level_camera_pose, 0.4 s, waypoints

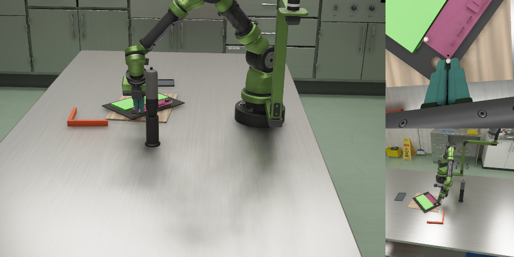R -172 669 1805, 1 92 39, 100 0 -2, 6. Camera 712, 0 38 92, 100 -1 0
R457667701501592539600500498006

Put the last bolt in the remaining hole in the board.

R457668702501592538600500497005
